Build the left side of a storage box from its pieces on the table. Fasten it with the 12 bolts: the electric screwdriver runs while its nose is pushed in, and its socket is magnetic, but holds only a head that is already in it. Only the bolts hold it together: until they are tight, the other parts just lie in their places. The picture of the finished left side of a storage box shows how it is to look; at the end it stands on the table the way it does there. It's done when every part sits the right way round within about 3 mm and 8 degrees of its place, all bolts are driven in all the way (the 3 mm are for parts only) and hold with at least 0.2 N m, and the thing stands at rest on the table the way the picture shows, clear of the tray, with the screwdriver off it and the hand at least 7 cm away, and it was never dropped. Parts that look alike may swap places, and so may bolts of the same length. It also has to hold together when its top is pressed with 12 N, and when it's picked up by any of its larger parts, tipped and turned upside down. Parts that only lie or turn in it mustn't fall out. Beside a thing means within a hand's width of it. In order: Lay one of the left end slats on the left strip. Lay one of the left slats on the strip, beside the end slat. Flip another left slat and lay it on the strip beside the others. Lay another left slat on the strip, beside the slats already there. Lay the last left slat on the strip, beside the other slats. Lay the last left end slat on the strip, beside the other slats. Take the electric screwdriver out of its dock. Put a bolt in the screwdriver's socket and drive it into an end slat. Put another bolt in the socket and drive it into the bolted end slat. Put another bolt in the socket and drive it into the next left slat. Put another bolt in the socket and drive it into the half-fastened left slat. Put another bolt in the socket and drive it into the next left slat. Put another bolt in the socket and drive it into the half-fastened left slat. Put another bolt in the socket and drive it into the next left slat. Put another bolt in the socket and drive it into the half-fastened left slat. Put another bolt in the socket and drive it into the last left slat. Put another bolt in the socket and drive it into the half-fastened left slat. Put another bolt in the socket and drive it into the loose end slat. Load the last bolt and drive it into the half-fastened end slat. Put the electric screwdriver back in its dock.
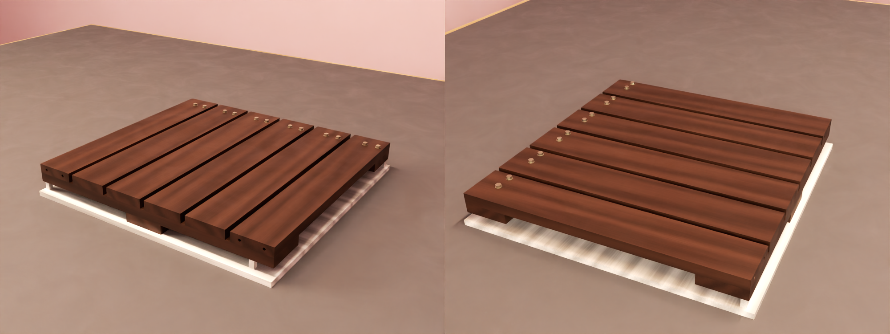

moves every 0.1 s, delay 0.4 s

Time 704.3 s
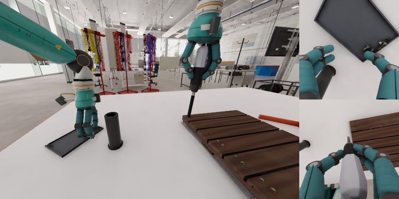C520 R538507330499600503600501507018t500482644i512516646m488518646e601444287 L448556325503599487475514596064t500541643i512460643m488461643e405460284 E496520

L499492498501508499500t500499500i500501500m500501500
L498492501502517498500t500493499i500504500m500504500
L497494503503529496500t500482497i500510500m500511500e496497497
L497497504504540495500t500479496i500515498m500515498
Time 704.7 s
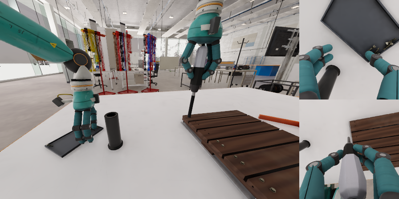C520 R538507330499600503600501507018t500482644i512516646m488518646e601445287 L449555322503599487476514596070t500544643i512457645m488457645e404459283 E496520

L496499505506546495500t500479493i500517496m500517496
L495500504506547495500t500484494i500514496m500513496
L495499505506548496500t500492496i500508497m500508497
L495499505506548497500t500495496i500505497m500505497e494501496
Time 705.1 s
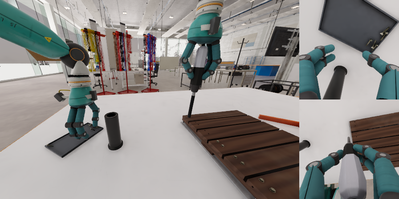C520 R538507330499600503600501507018t500482644i512516646m488518646e601445287 L448552323504599489508510599052t500533642i512464644m488465644e402457282 E496520

L495499506507548498500i500503498m500503498
L495499507507548498500
L496500505506548499500t500493491i500513483m500513483
L495500505507548500500t500491484
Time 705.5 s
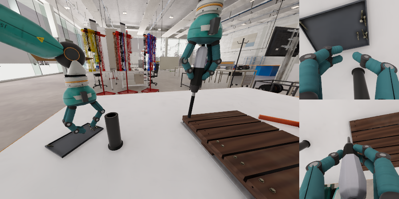C520 R538507330499600503600501507018t500482644i512516646m488518646e601445287 L446553325505600495572500570019t500515636i512480640m488479640e399459280 E496520

L496499505507549500500t500494487i500508488m500508488e495500496
L496499505507548501500t500506505i500497505m500497505
L496500506507546502500t500506508
L495501505506544502500t500506508i500497506m500497506
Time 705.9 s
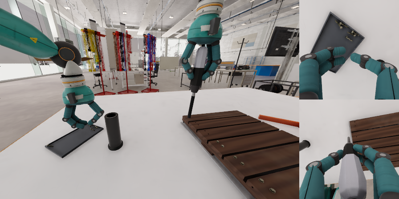C520 R538507330499600503600501507018t500482644i512516646m488518646e601445287 L444552328506600501600494505003t500509628i512489630m488489630e396460278 E496520

L496499504505534502500t500502503
L498499502504522502500
L499500500502511501500
hold
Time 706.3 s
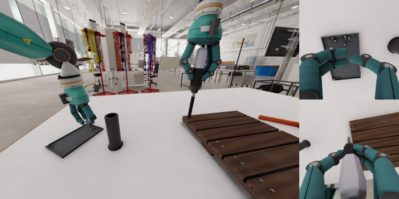C520 R538508330499600503600501507018t500482644i512516646m488518646e601445287 L442553330507600507579499439004t500511627i512489630m488489630e394461276 E496520

hold
L500500500500500500500
hold
hold
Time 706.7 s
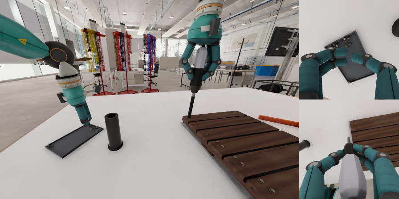C520 R538508330499600503600501507018t500482644i512516646m488518646e601445287 L441552331507599510558504419006t500512630i512489631m488489631e392462275 E496520

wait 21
L500500500500498500500t500501500i500499500m500499500
L500500500499493499500
L499500500497485499500t500504500i500495500m500495500e503497502
L498499500496475499500t500504500m500496500
L498498500495465499500t500506500i500494500m500494500
L498497499494457498500t500506500i500494500m500494500
L498497500493453499500t500505500m500495500
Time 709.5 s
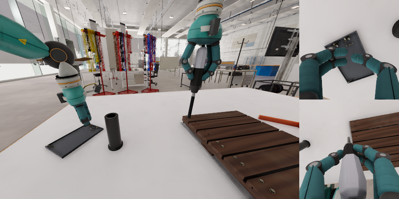C520 R538508330499600503600501507018t500482644i512516646m488518646e601445287 L441552331507599510562503422007t500513630i512489631m488489631e392462275 E496520

L497497501493451500500t500507500i500493500m500493500e507495505
L498497501493451500500t500504500i500496500m500496500
L498497500493450501500t500509501i500491500m500491500
L497497500494451502500t500504500i500496500m500496500
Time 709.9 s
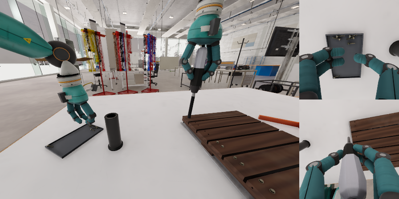C520 R538508330499600503600501507018t500482644i512516646m488518646e601445287 L441552331506600505592497460019t500519630i512482631m488483631e394461276 E496520

L497497500494451503500t500509502i500490502m500490502
L497497500494450504500t500503500i500497500m500497500e509494505
L498497500494451505500t500506504i500490508m500490508
L497497500494453506500t500505504i500493506m500493506
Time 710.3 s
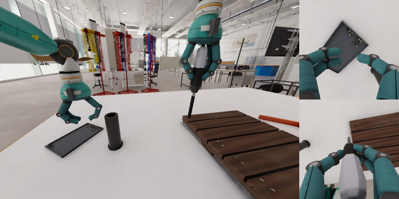C520 R538507330499600503600501507018t500482644i512516646m488518646e601445287 L439550331504600498594497533033t500526630i512476631m488476631e397459278 E496520

L497499499495458505500t500509510i500494509m500494509
Ri500477490 L498498500497466505500t500506507i500495505m500495505
L498498501498476504500t500507508i500495506m500495506
L499499500498486502500
